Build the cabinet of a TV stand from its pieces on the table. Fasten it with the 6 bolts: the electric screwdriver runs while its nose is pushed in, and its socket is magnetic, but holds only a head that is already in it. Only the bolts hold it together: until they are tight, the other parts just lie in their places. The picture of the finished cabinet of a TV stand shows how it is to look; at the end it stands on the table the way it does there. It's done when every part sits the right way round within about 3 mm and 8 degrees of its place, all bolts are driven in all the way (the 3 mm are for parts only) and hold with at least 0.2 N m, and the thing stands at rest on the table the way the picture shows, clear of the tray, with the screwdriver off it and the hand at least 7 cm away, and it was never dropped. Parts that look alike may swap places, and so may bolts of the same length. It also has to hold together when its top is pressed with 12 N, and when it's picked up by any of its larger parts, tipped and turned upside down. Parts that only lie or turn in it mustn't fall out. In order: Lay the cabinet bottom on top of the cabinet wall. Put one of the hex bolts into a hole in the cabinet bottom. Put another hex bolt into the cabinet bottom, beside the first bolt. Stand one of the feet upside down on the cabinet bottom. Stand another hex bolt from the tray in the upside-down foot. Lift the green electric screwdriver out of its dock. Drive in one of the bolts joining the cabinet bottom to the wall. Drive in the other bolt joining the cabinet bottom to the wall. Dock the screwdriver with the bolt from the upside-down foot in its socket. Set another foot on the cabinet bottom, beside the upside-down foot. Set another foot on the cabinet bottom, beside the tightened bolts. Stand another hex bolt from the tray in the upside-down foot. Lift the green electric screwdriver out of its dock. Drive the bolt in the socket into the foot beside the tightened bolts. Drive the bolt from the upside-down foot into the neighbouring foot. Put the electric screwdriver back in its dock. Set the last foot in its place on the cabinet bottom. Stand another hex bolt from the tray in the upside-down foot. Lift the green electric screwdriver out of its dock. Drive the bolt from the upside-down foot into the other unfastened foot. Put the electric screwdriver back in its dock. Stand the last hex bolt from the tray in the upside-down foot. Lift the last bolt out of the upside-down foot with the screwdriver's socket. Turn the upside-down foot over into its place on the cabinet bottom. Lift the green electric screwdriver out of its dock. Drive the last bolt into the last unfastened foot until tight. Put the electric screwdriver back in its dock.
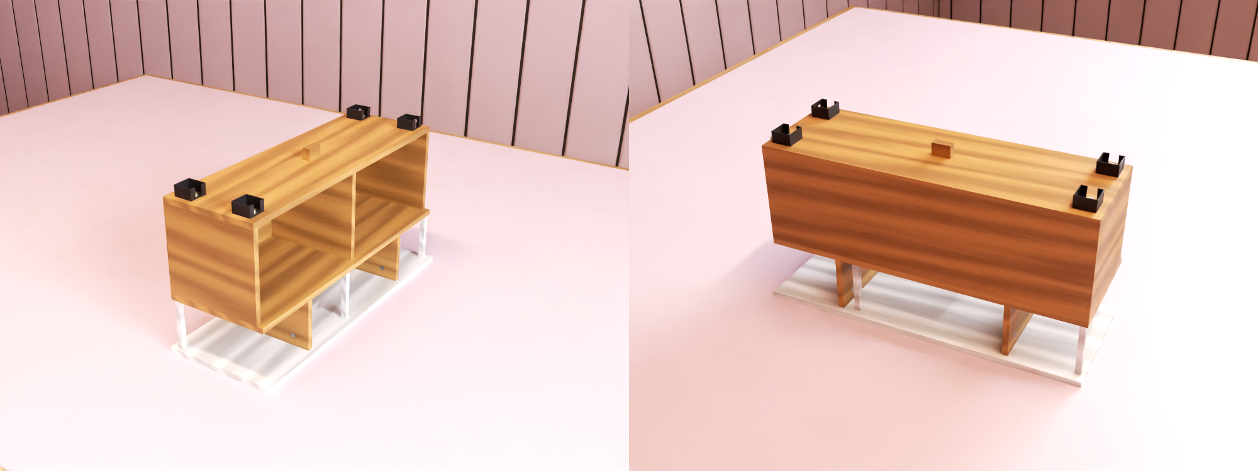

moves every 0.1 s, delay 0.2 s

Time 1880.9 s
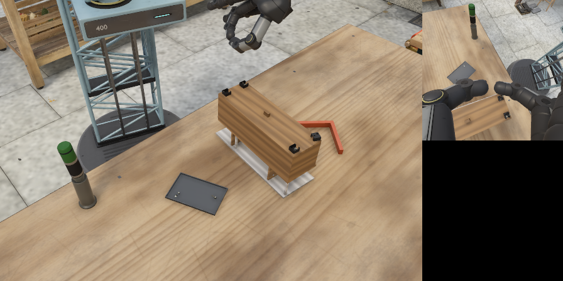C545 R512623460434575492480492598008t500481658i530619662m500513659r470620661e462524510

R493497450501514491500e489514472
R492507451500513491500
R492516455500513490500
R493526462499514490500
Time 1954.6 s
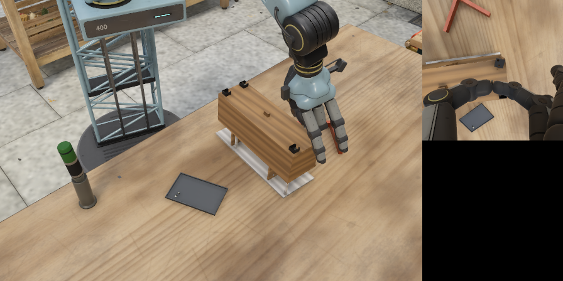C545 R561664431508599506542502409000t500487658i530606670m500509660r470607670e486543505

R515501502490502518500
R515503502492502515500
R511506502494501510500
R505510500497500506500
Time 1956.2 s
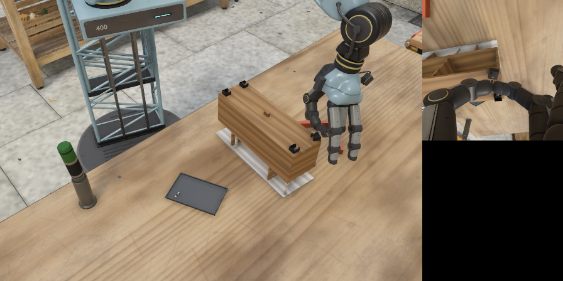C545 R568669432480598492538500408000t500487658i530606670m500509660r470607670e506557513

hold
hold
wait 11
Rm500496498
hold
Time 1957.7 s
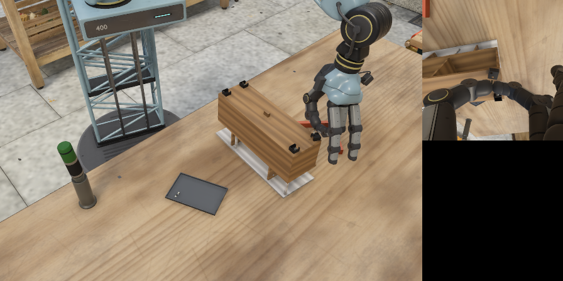C545 R568669432480598492538500408000t500487658i530606670m500509660r470607670e506557513

hold
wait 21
R500501500
R501502500
R502503500
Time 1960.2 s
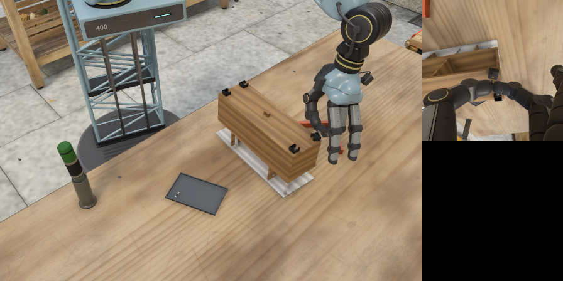C545 R568669432480598492538500408000t500488658i530606670m500509660r470607670e506558513

hold
R500503500
R500503500
R500504500
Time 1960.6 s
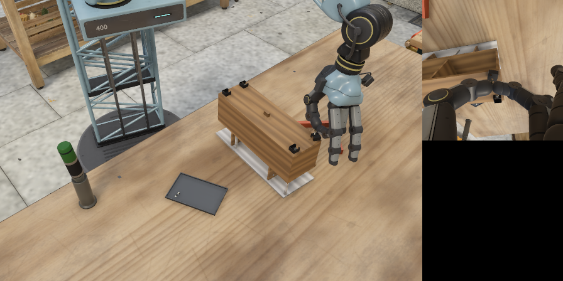C545 R569670432480598492538500408000t500488658i530606670m500509660r470607670e506558513

hold
hold
hold
hold
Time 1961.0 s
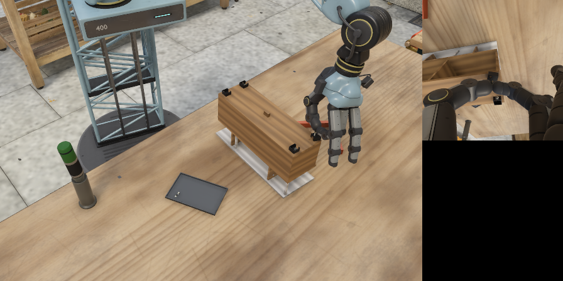C545 R569671432480598492538500408000t500488658i530606670m500509660r470607670e506559513

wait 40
R500500500
R500501500
R500502500
R500503500
R500503500
R500503500
R500503500
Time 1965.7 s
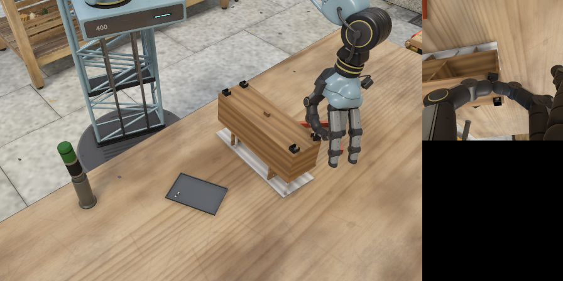C545 R569672432480598492538500408000t500488658i530606670m500509660r470607670e507560513

hold
R499501500
hold
Rt500501499m500498499
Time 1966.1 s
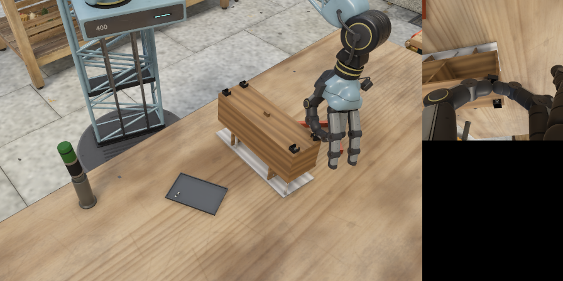C545 R569673432480598492538500408000t500488658i530606670m500509660r470607670e507560513

R500500500t500499500m500501500
hold
Rt500497500i500507496m500504500r500507496
Rt500496500i500512492m500505500r500512492
Ri500513491r500513490
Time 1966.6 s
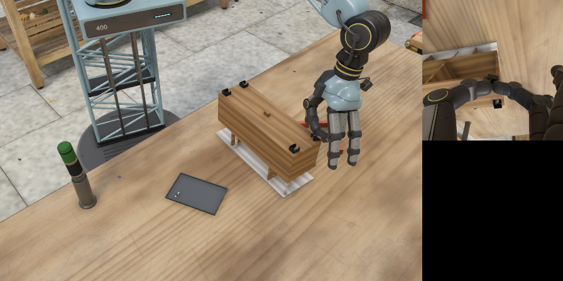C545 R569673432480598492538500408000t500487658i530606670m500510661r470607670e507560513

Ri500511492r500510492
Ri500508494r500507494
R500499500r500505496
R500498500i500502498
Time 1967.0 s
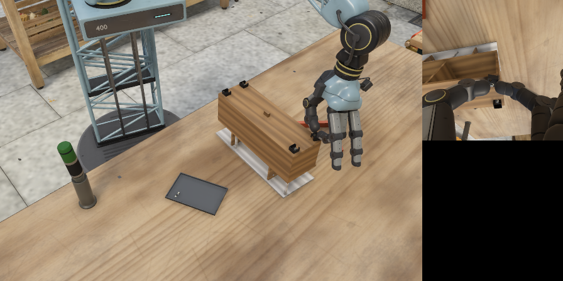C545 R569673432480598492538500408007t500483658i530621660m500514661r470621660e507560513

R500495500
R500493500e501498504
Ri500503497
R500498500
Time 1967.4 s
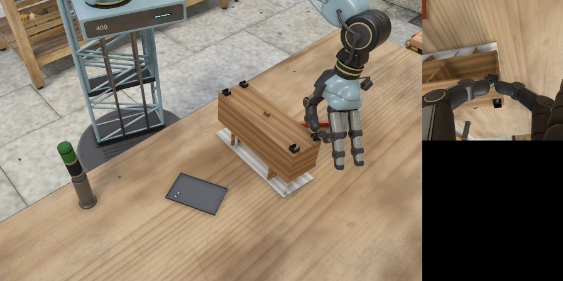C545 R569672432480598492538500408008t500483658i530622659m500514661r470624657e507559513

hold
hold
hold
hold
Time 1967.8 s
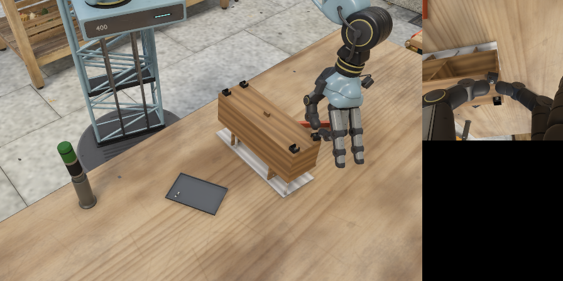C545 R569671432480598492538500408008t500483658i530622659m500514661r470625657e507559514

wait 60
R500493500
R500484500
R500477500
R500478500
R500485500
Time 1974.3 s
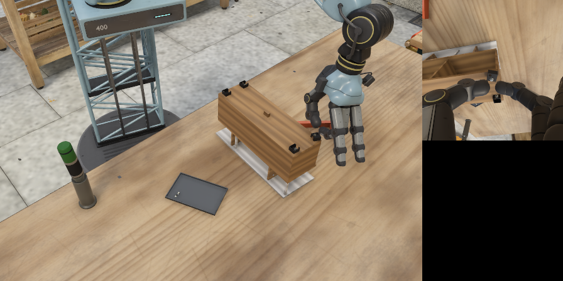C545 R569668432480598492538500408008t500483658i530622659m500514661r470624657e507558514

hold
hold
hold
hold
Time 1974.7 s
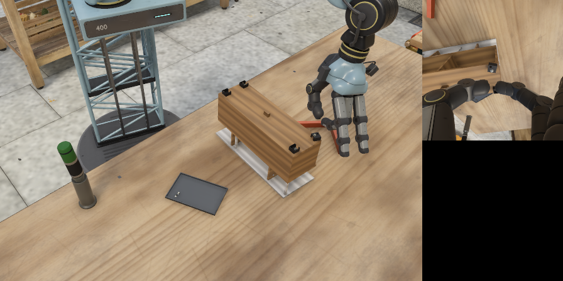C545 R569662432480598491538500408008t500483658i530622659m500514661r470625657e505556515

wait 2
Rt500493507i500499500m500508506r500496503
Rt500471520i500491507m500529518r500486511
Rt500446522i500479514m500557520r500475517
Rt500436513i500474515m500566511r500471518
Rt500450502i500481509r500478512
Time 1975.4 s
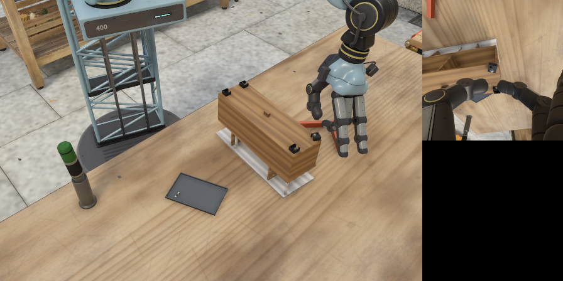C545 R569662432480598492538500408037t500470670i530614666m500530673r470617663e505556515

Rt500471496
Rt500484495m500509497r500495502
Rt500492497i500501499
hold
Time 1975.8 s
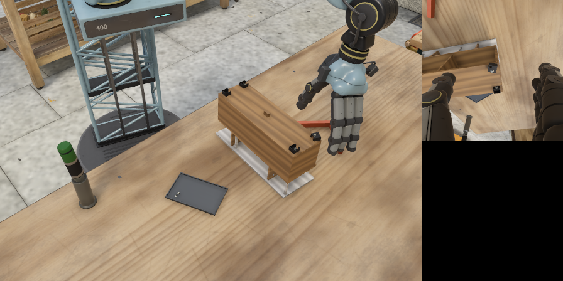C545 R569662432480598492538500408148t500415679i530590680m500587679r470593677e505556515

Rm500501500
hold
hold
hold
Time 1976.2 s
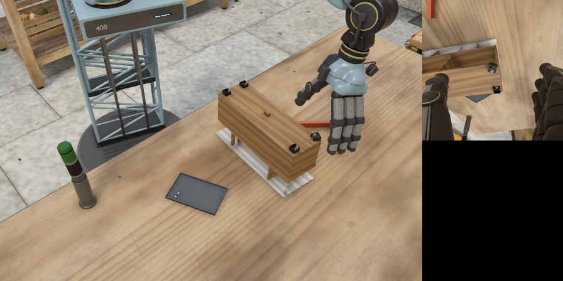C545 R569662432480598492538500408152t500407676i530591679m500590678r470591678e505556515

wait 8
R499499500t500502500i500498500m500499500r500498500
R497497500t500505500i500495500m500495500r500495500
R492495499t500508500i500492500m500492500r500492500
R479496496500501500500t500510500i500490500m500490500r500490500
R466498493t500511499i500490499m500490499r500489499
R455502491500503499500t500509499i500490499m500489499r500489499
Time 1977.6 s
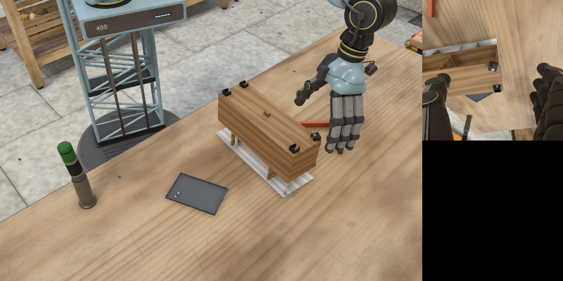C545 R567661432480598492538500408147t500413676i530584679m500584679r470584678e503553515

R451505491500504499500t500507500i500490500m500489500r500489500
R449507491500506500500t500506500i500490500m500489500r500490500
R449506491500507500500t500506500i500489500m500489500r500489500
R450505491500507500500t500507500i500489500m500489500r500489500
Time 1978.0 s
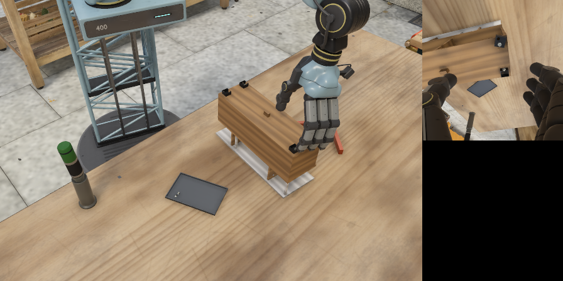C545 R551662429481598492535499406126t500423676i530573678m500572678r470572678e497546515

R449505490500507500500t500508500i500489500m500489500r500488500
R449505490500507500500t500509500i500489500m500488500r500488500
R448505490500508500500t500509500i500489500m500488500r500488500
R447504491500508500500t500510500i500489500m500488500r500488500
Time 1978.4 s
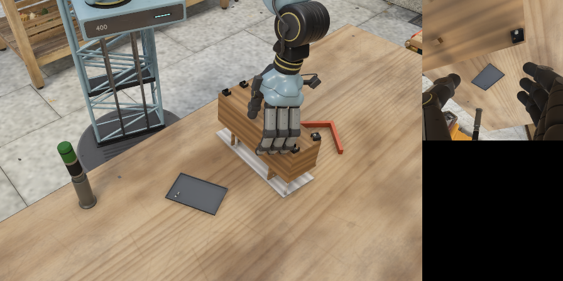C545 R528665425480598494524499403103t500431676i530558678m500557678r470557678e487538513

R446506492500508500500t500510500i500488500m500488500r500488500
R447507492500507500500t500511500i500488500m500490500r500490500
R447508491500507500500t500510500i500495500m500495500r500495500
R448508491500508500500t500510500i500495500m500497500r500497500e487496493
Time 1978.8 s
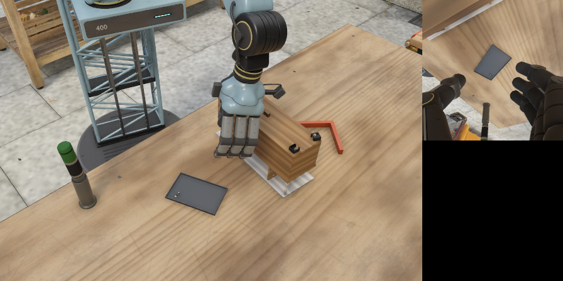C545 R506668421480598496513499401079t500441676i530545678m500543678r470543678e479533510

R448507492500508500500t500510500
R449506491500508500500t500511500
R449505489500507500500t500502500i500497500m500497500r500497500
R449506489500507500500t500502499i500497499
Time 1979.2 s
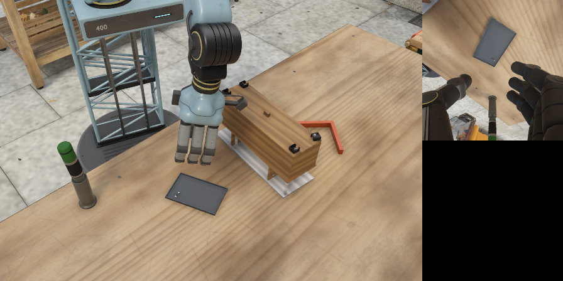C545 R485671418480598498503499400064t500452676i530539678m500540678r470539678e473532507

R449507491500508500500t500501499i500498499
R448507491500508500500
R448507491500507500500t500502500
R450507492500505500500
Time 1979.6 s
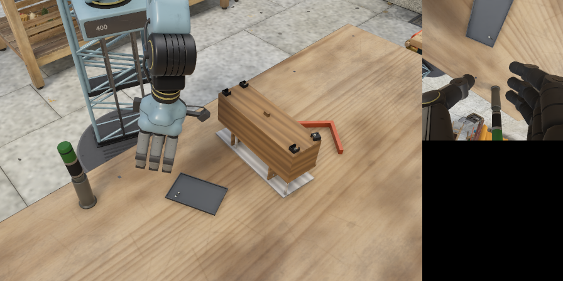C545 R464673414481598501492499400058t500456676i530536678m500537678r470537678e465531501

R452506492499504500500t500503500i500502500m500501500r500502500
R458506493499503500500
R464507495
R473508497m500501500
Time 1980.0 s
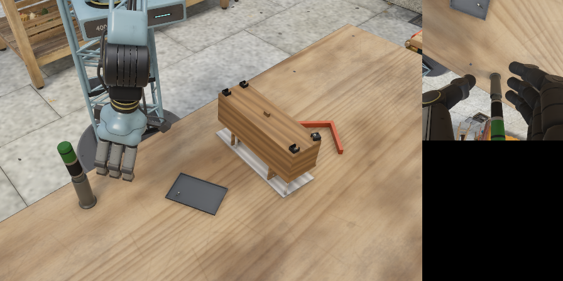C545 R443676411481598501484498401056t500458676i530537678m500537678r470538678e457532496

R481506498
R491503500
R497501500
hold
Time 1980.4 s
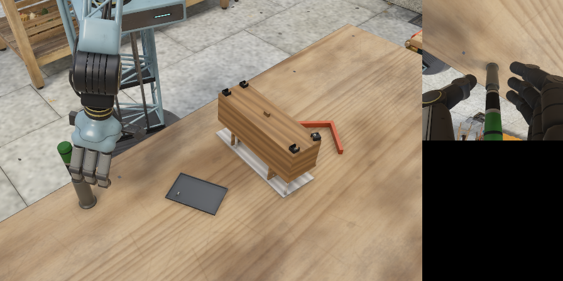C545 R433679410481598502484499401056t500459676i530538678m500538678r470539678e454532493

hold
hold
hold
hold
hold
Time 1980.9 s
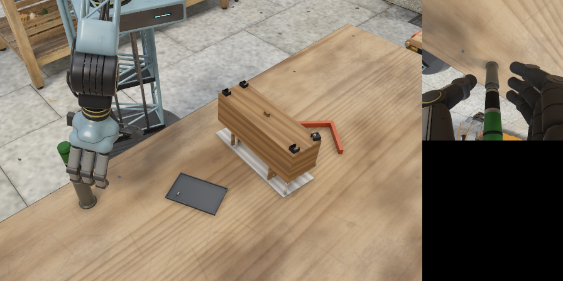C545 R433679410481598501484498401056t500459676i530538678m500538678r470539678e454532493

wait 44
R496502501
R490504502500501499500
R482508503500501496500
R475511504501500494500
R473512505501500495500
R476511503500500497500
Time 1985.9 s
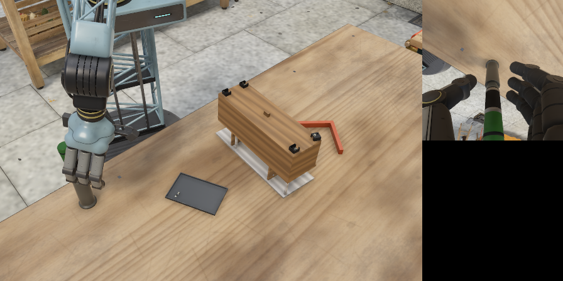C545 R428681411484599502483499401056t500459676i530538678m500538678r470539678e448532491

R482508502
R486506501500500499500
R492503501
hold
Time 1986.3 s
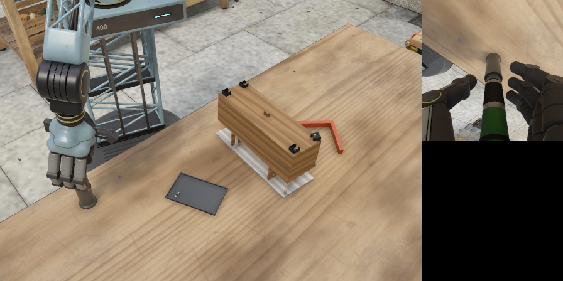C545 R419686412488599502483500401056t500459676i530538678m500538678r470539678e442533488

hold
R500500500
Rt500503500i500497500m500496500r500496500
Rt500505500i500496500m500495500r500495500
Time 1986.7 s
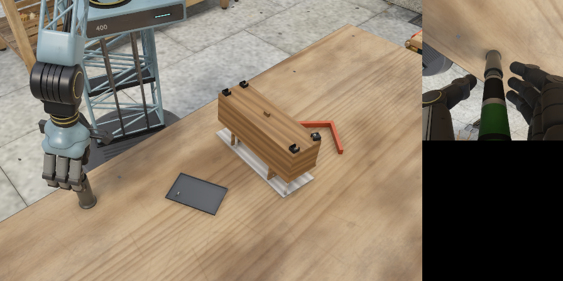C545 R418686412488599502483500401056t500459676i530538678m500538678r470539678e441533488

Rm500495500
Rt500505500i500496500m500495500r500495500
Rt500505500i500496500m500495500r500495500
Rt500505500m500495500r500495500
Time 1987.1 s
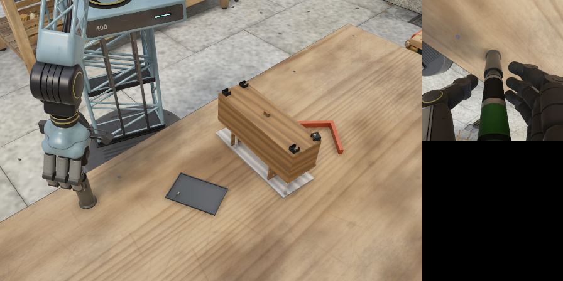C545 R417686412488599502483500401048t500463676i530535678m500534678r470534678e441533488

Rt500505500i500496500m500495500r500495500
Rt500504500i500496500m500495500r500495500
Rt500504500m500495500r500495500
Rt500504500i500496501m500499500r500495500
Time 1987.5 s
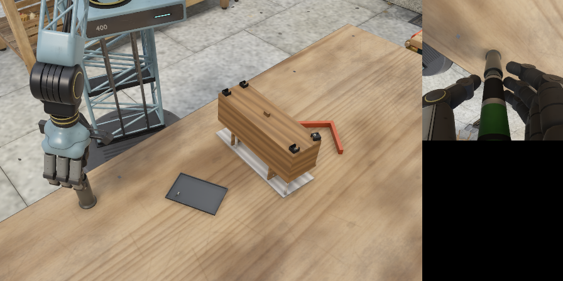C545 R417686412488599502483500401037t500468676i530530677m500528678r470529678e441533488

Rt500504500i500496501m500501500r500495500
Rt500504500i500496500r500495500
Rt500504500i500495500r500495500
Rt500504500i500495500r500495500
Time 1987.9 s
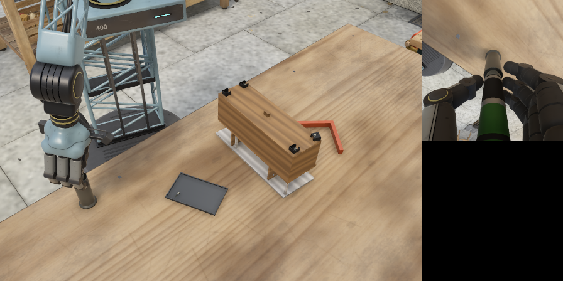C545 R417686412488599502483500401032t500472676i530526678m500528678r470523678e441533488

Rt500499500i500495500r500495500
Ri500495500r500495500
Ri500495500r500495500
Ri500495500r500495500
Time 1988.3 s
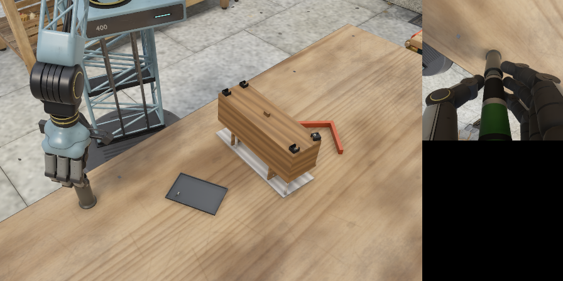C545 R417686412488599502483500401031t500474676i530521678m500528678r470517678e441533488

Ri500495500r500495500
Ri500495500r500495500
Ri500495500r500495500
Ri500495500r500496500
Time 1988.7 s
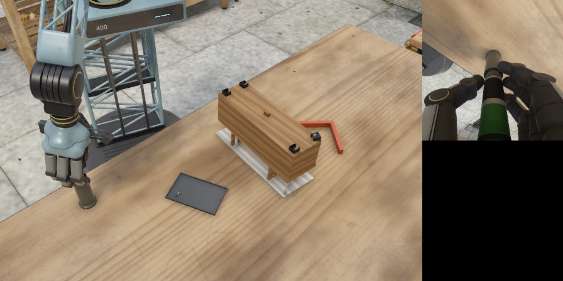C545 R417686412488599502483500401033t500472676i530515678m500528678r470512678e441533488

Ri500495500r500497500
Rt500501500i500499500m500499500r500499500
Rt500508497i500497498m500494498r500496498
Rt500516495i500494497m500491498r500493497
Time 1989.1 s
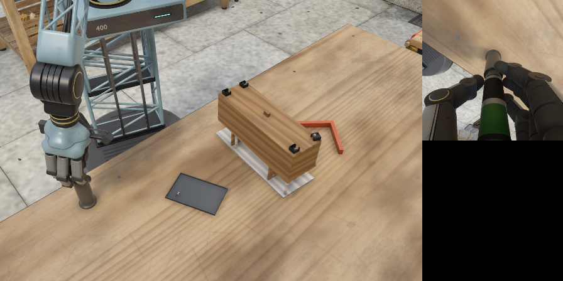C545 R417686412488599502483500401033t500472676i530510678m500528678r470507678e441533488

Rt500519493i500491496m500489497r500491496
Ri500493497m500489497
Rm500486496
Rt500515495i500498499r500498499
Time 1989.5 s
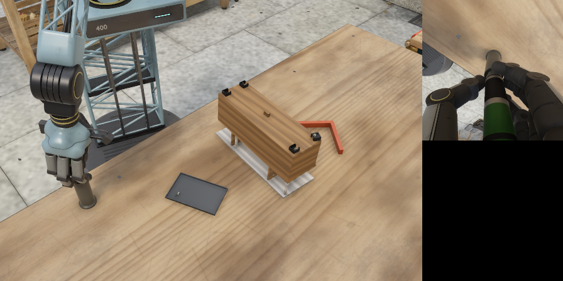C545 R417686412488599502483500401027t500477674i530503675m500528678r470500675e441533488

R500498499
R500496499m500485496
R500493499i500499500r500499500
R500490499m500483495
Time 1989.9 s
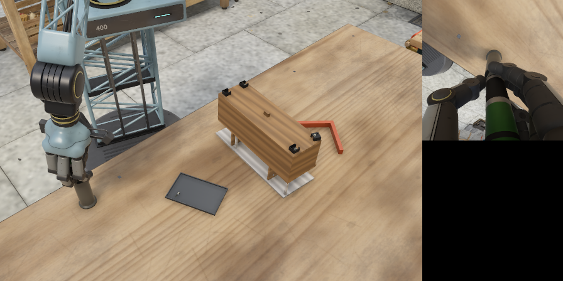C545 R418686412488599502483500401027t500478675i530501674m500529679r470498674e441532488

R500490500i500499500r500498500
Ri500499500m500481494
Ri500499500
Ri500499500
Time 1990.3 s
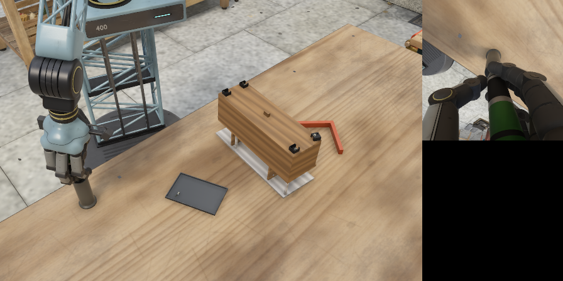C545 R418683412488599502483500401027t500480674i530500674m500530679r470496674e441531490

Rm500480494
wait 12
Rt500513496
hold
hold
Rt500513495i500499500m500479494r500499500
hold
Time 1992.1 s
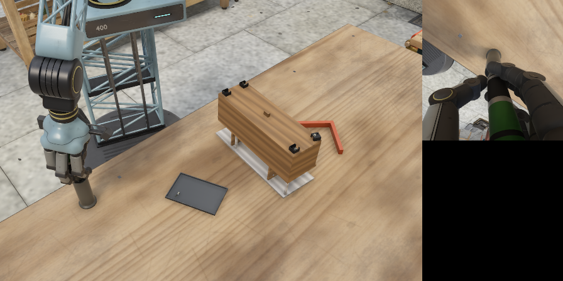C545 R418683412488599502483500401027t500480675i530499674m500530679r470496674e441531490

hold
Rt500514495i500499500m500478493r500499500
hold
hold
Ri500499500r500499500
hold
hold
Rm500477493
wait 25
Rt500513495
hold
hold
Rm500477492
hold
hold
hold
hold
hold
hold
hold
hold
hold
hold
hold
Rm500476492
hold
hold
hold
hold
hold
hold
hold
R499492500
R499482500
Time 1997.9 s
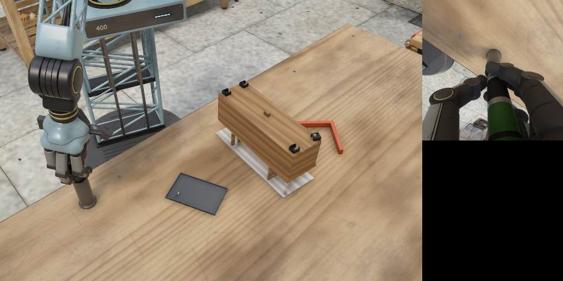C545 R418683412488599502483500401027t500480675i530497674m500530679r470494674e441531490

R499468501
R500457502
R502452502
R505452501
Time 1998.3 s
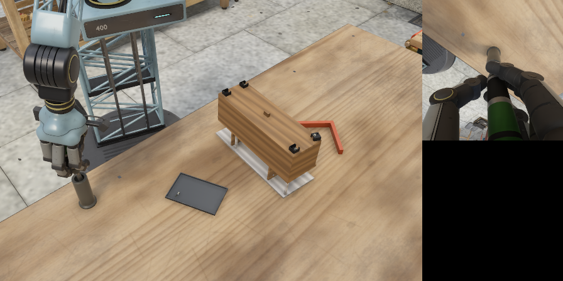C545 R417672413488599502483500401027t500480675i530497674m500530679r470494674e440525496

R516458502
R529466504
R542475507500502500500
R548482509500503501500
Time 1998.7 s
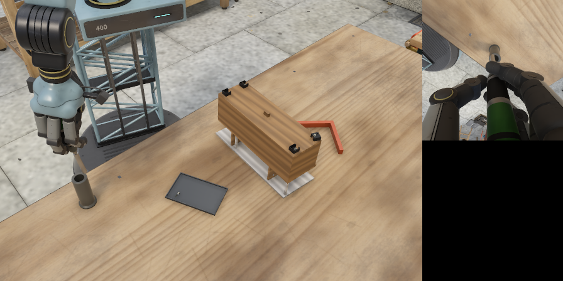C545 R423655414489599502483500401027t500480675i530497674m500530679r470494674e440518506

R550486509499504501500
R551488508499504501500
R551490509499505500500t500513496e522500512
R551492509499505500500
